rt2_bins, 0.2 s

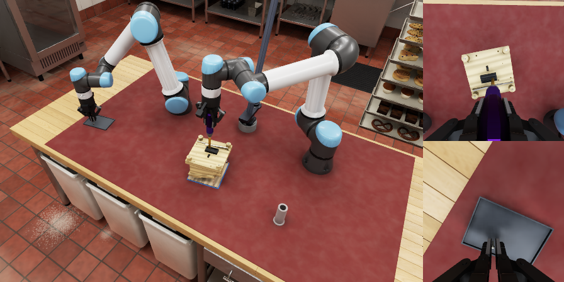R 433 -744 42, 0 1 -100, -58 82 1, 6. L 366 -26 293, 0 -2 -100, 0 -100 2, 30. Camera 1221 484 1143, -62 -36 -70, -52 86 2

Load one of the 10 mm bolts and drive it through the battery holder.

0 128 128 128 128 128 128 231 128 128 128 128 128 128 194
